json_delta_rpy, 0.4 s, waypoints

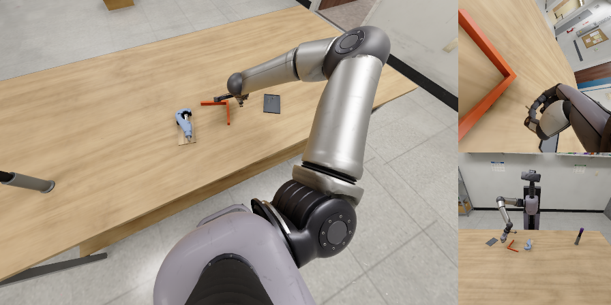R 538 -280 37, -12 -16 -98, 88 -48 -3, 0, tips 15 33 90, 16 45 91, 6 37 58, -8 35 51. Base. Head -24 64. Camera 107 -27 559, 40 -18 -90, -41 -91 0

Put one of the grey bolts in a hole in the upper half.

{"arm": {"position": {"x": 12.0, "y": 33.3, "z": 2.7}, "rotation": {"roll": -3.0, "pitch": 1.3, "yaw": 13.7}, "thumb": {"thumb_x": -0.2, "thumb_y": 1.1, "thumb_z": 0.1}, "index": {"index_x": 0.1, "index_y": -0.8, "index_z": -0.5}, "middle": {"middle_x": -0.1, "middle_y": 0.7, "middle_z": -0.5}, "ring": {"ring_x": 0.0, "ring_y": -0.1, "ring_z": -1.5}}, "head": {"pan": 0.1, "tilt": 0.0}}
